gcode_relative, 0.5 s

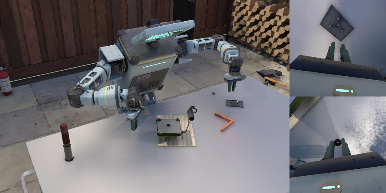R 419 -274 102, -1 0 -100, 65 -76 0, 22. L 346 494 90, -1 0 -100, -17 -98 0, 18. Base. Camera 1717 -903 1170, -75 40 -52, 48 88 0

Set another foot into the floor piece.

T1 G91 G1 X73.6 Y71.1 Z26.7 A0.0 B-0.1 C-12.1 S0.0
